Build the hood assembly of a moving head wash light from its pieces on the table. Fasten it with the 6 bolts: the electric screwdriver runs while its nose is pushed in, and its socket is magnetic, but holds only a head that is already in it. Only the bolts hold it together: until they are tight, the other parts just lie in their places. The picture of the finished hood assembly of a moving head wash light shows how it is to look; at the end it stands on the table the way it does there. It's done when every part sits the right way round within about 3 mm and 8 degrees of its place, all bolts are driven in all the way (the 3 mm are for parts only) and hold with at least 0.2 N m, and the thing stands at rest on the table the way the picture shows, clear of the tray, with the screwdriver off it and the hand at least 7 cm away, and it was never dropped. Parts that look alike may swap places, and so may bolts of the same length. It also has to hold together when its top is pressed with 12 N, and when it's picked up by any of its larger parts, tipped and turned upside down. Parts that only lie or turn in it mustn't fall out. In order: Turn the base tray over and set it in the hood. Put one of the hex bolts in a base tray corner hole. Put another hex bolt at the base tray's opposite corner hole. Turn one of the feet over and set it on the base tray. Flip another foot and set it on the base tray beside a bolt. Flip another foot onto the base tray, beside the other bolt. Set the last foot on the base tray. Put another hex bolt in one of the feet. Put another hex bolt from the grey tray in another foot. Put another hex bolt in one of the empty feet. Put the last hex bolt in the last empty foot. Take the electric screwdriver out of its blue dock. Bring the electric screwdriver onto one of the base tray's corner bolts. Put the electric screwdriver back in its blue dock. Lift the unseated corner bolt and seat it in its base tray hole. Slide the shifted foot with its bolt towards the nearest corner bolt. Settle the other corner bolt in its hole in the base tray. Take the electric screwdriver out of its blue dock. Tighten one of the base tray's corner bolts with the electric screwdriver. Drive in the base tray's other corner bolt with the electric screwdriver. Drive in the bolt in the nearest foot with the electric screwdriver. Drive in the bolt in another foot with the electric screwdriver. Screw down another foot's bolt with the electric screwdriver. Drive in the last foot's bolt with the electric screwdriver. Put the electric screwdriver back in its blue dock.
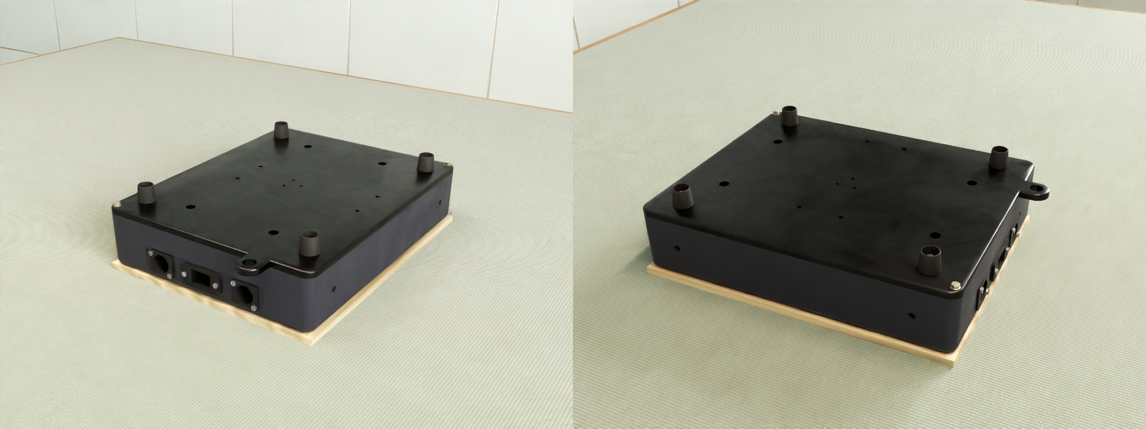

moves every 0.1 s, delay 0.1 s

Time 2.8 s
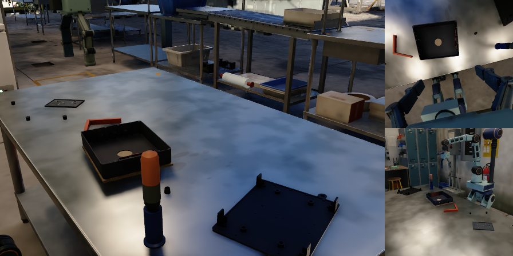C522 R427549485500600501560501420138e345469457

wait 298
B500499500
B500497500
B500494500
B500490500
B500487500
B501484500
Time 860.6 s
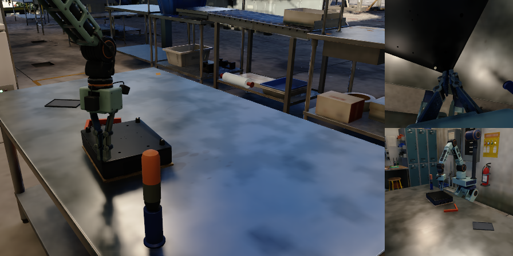C522 R440610474497599489593499463004e407479430

hold
hold
hold
hold
hold
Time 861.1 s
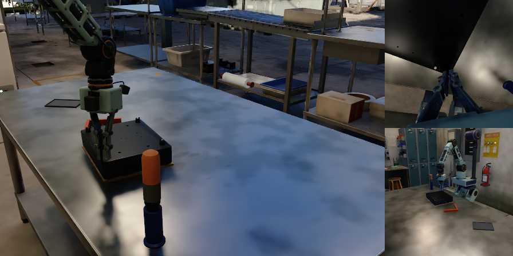C522 R440610474497599489593499463004e407479430

hold
hold
hold
hold
hold
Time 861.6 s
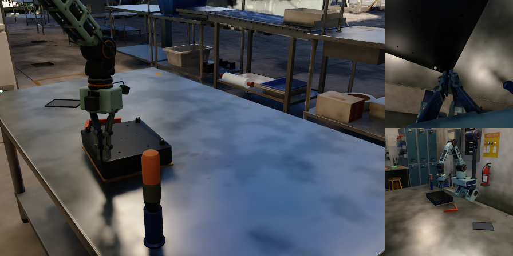C522 R440610474497599489593499463004e407479430

hold
hold
hold
hold
hold
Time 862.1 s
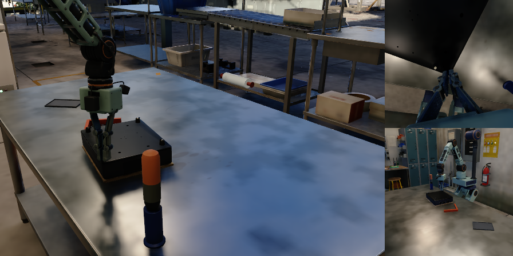C522 R440610474497599489593499463004e407479430

hold
hold
hold
hold
hold
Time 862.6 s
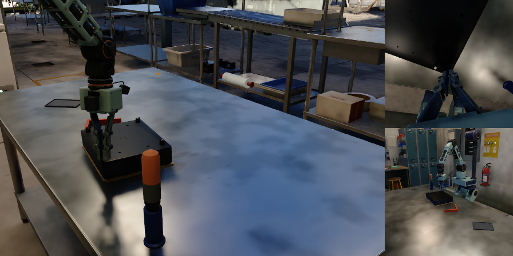C522 R440610474497599489593499463004e407479430

hold
hold
hold
hold
hold
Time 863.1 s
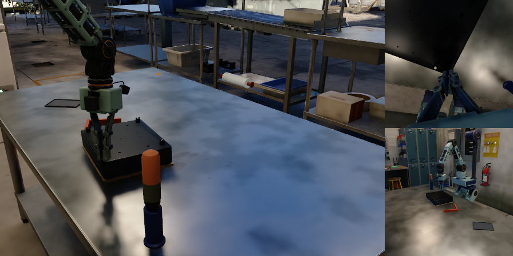C522 R440610474497599489593499463004e407479430

hold
hold
hold
hold
hold
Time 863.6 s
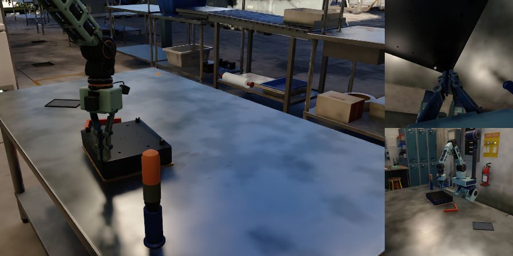C522 R440610474497599489593499463004e407479430

hold
hold
hold
hold
hold
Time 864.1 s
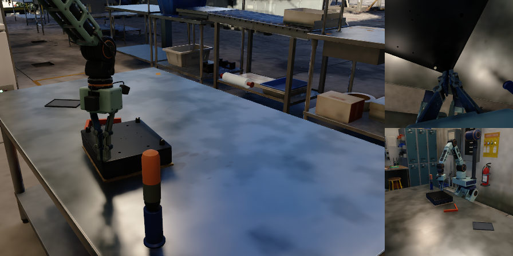C522 R440610474497599489593499463004e407479430

hold
hold
hold
hold
hold
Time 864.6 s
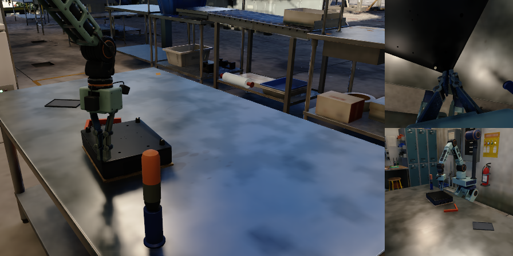C522 R440610474497599489593499463004e407479430

hold
hold
hold
hold
hold
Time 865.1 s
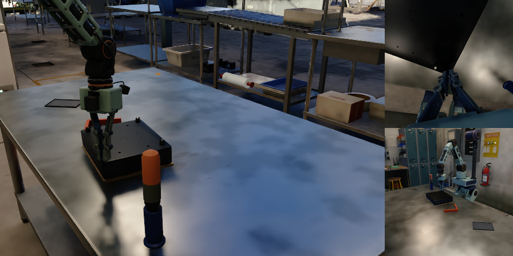C522 R440610474497599489593499463004e407479430

hold
hold
hold
hold
hold
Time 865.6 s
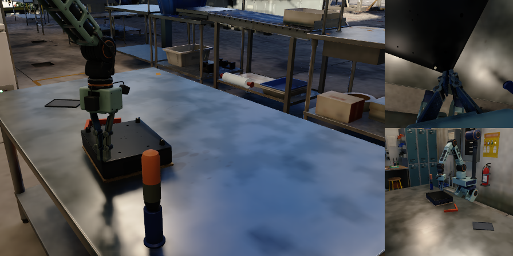C522 R440610474497599489593499463004e407479430

hold
hold
hold
hold
hold
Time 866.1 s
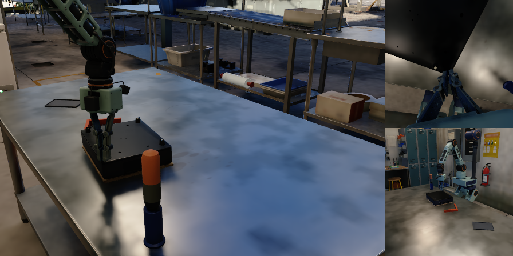C522 R440610474497599489593499463004e407479430

hold
hold
hold
hold
hold
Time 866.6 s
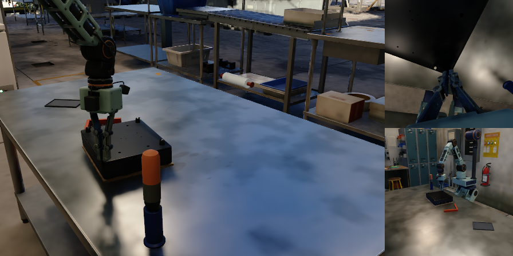C522 R440610474497599489593499463004e407479430

hold
hold
hold
hold
hold
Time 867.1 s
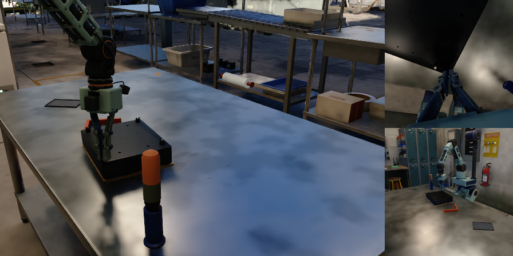C522 R440610474497599489593499463004e407479430

hold
hold
hold
hold
hold
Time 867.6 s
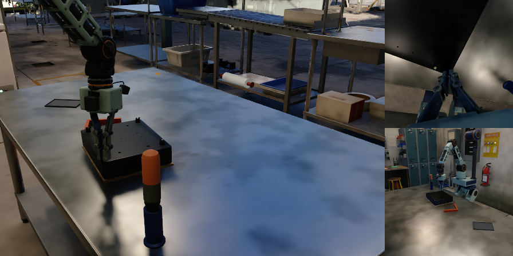C522 R440610474497599489593499463004e407479430

hold
hold
hold
hold
hold
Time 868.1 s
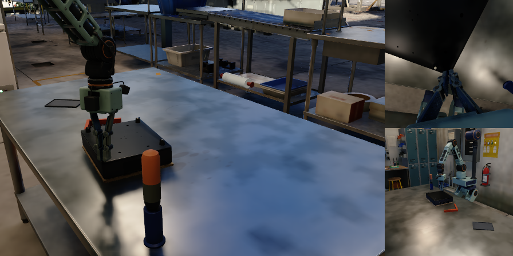C522 R440610474497599489593499463004e407479430

hold
hold
hold
hold
hold
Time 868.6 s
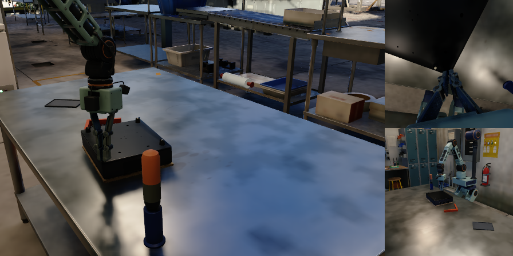C522 R440610474497599489593499463004e407479430

R500501500
R500501500500506500500
R501501500500514500500
R501501500500518500500
R501501500500519500500
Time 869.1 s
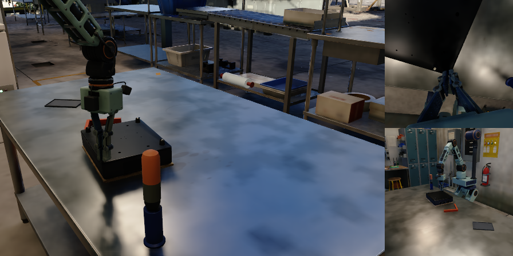C522 R440610474496599489590499457004e407479430

R501501500500519500500
R501501500500519500500
R501501499500519499500
R501501499500519499500
R501500499500519500500
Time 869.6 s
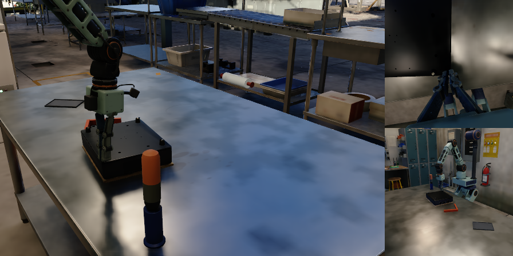C522 R441610473492599492566499425004e407480430

R501501499499519500500
R501501499499519500500
R501500499500519500500
R500501499500519500500
R500501499500519499500
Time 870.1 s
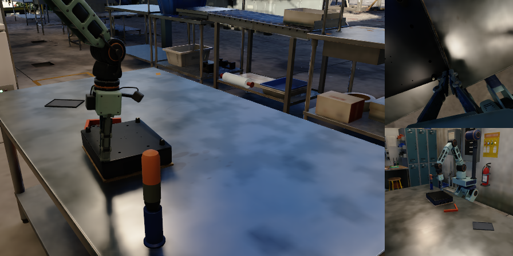C522 R441610473489599495536499407004e407479430

R500501498499519499500
R500501498499519500500
R500501498499519500500
R500501498500519500500
R500501498500518500500
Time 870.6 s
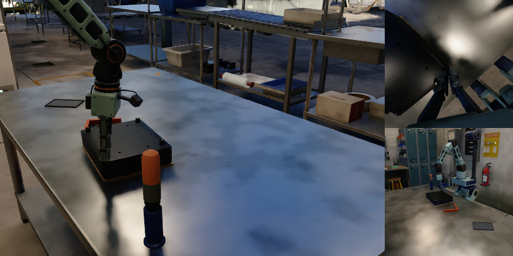C522 R441610473489599499500499400004e406479430

R500501498499519500500
R500501498499519500500
R500501498499519500500
R500501498499519500500
R500501498499519500500
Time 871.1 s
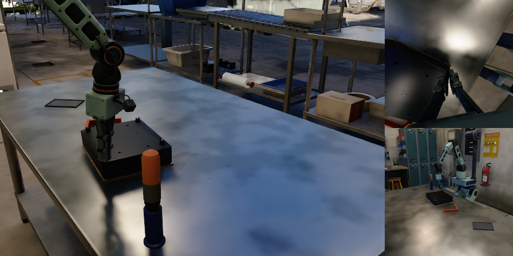C522 R441610472489599503464499407004e404478429

R500501498499518500500
R500501498499519500500
R500501498500519500500
R499501498500519500500
R499501498499519500500
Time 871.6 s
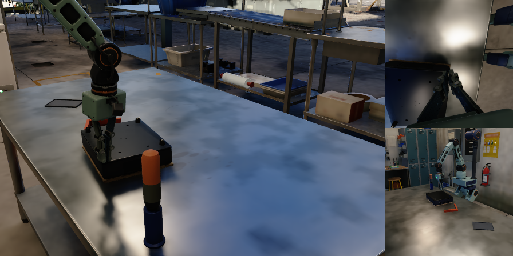C522 R440610472491599507433499425004e402477429

R499501498499518500500
R499501498499519500500
R499501498499519500500
R499501499499519500500
R499501499499519500500
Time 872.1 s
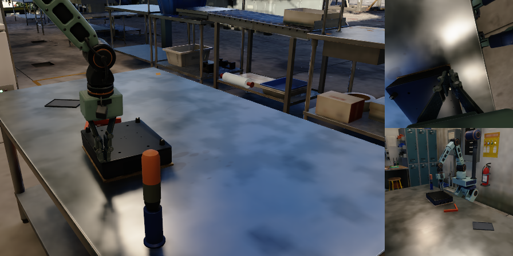C522 R440610472494599510411499454004e399476428

R499501499500519500500
R499501499500518501500
R499501499499513501500
hold
hold
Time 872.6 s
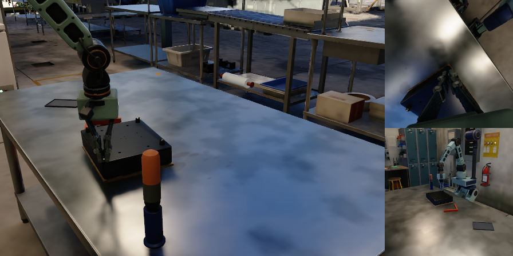C522 R440610472497599511401499485004e396475428

hold
hold
hold
hold
hold
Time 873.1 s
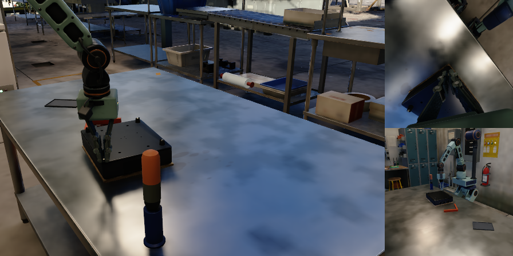C522 R440610472497599511401499486004e396475428

hold
hold
hold
hold
R499500499
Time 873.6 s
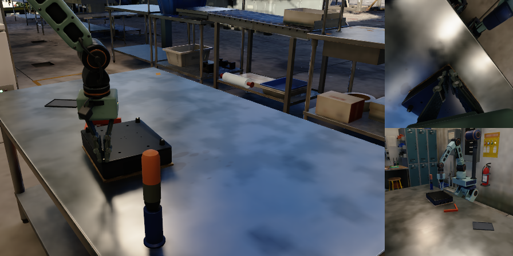C522 R440610472497599511401499486004e396475428

hold
R499499499
hold
hold
hold
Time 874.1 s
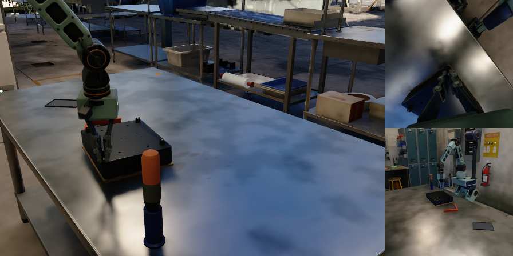C522 R440610472497599511401499486004e396475428

hold
hold
hold
hold
hold
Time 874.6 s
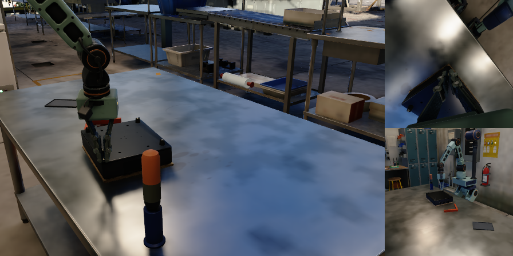C522 R440610472498599511401499486004e396475428

hold
hold
hold
R500498499
hold
